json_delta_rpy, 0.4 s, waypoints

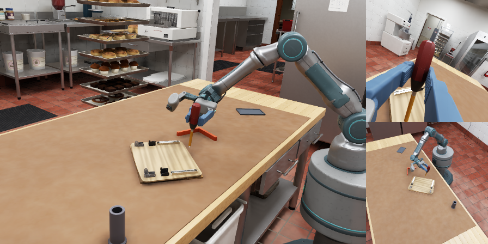R 517 471 192, -26 96 -10, 95 28 14, 30. Base. Camera -102 1409 609, 53 -77 -36, -81 -59 7

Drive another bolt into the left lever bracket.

{"arm": {"position": {"x": 11.0, "y": 110.6, "z": 1.1}, "rotation": {"roll": 7.8, "pitch": 8.7, "yaw": 1.1}, "grip": 0.00}}
